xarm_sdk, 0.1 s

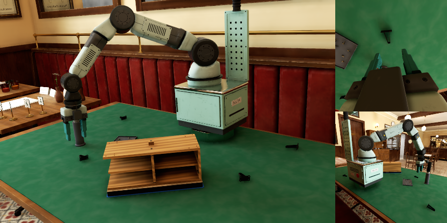R 495 -332 95, 7 -1 -100, 98 -21 7, 56. Camera 1178 846 573, -69 -66 -30, -67 74 -8
arm.set_servo_cartesian([495.0, -332.2, 94.9, 176.0, -0.3, 78.1])
arm.set_gripper_position(506)

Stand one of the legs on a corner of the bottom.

arm.set_servo_cartesian([495.0, -331.5, 71.6, 175.6, 0.1, 78.2])
